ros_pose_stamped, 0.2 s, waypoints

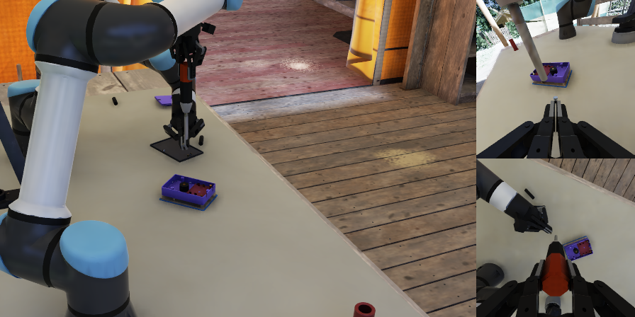R 446 153 318, 0 1 -100, 36 -93 -1, 32. L 457 198 78, -31 -86 -40, -88 42 -24, 2. Camera -117 -1371 876, 39 80 -45, 91 -41 4
right_pose: {position: {x: 0.4461, y: 0.1531, z: 0.3179}, orientation: {x: -0.983, y: -0.185, z: -0.003, w: 0.005}}
right_gripper: {position: 0.0325}
left_pose: {position: {x: 0.4569, y: 0.1980, z: 0.0781}, orientation: {x: 0.389, y: -0.741, z: 0.371, w: 0.403}}
left_gripper: {position: 0.0016}

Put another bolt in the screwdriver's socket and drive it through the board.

right_pose: {position: {x: 0.4462, y: 0.1531, z: 0.3189}, orientation: {x: -0.983, y: -0.186, z: -0.003, w: 0.005}}
right_gripper: {position: 0.0227}
left_pose: {position: {x: 0.4535, y: 0.1896, z: 0.0779}, orientation: {x: 0.426, y: -0.695, z: 0.362, w: 0.452}}
left_gripper: {position: 0.0000}
